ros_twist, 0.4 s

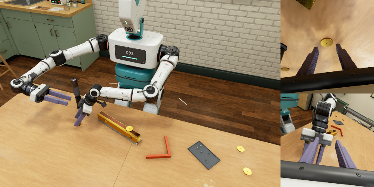R 520 -220 209, -27 91 -32, 90 36 26, 50. L 501 -213 31, 29 -48 -83, 86 52 0, 54. Base. Camera 1102 401 895, -73 -25 -64, -34 94 2

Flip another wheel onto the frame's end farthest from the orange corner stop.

right_twist: {linear: {x: 0.000, y: 0.000, z: 0.000}, angular: {x: 0.00, y: 0.00, z: 0.00}}
right_gripper: {position: 0.050}
left_twist: {linear: {x: 0.000, y: -0.001, z: -0.030}, angular: {x: -0.03, y: -0.02, z: 0.00}}
left_gripper: {position: 0.054}
cmd_vel: {linear: {x: 0.000, y: 0.000}, angular: {z: 0.000}}
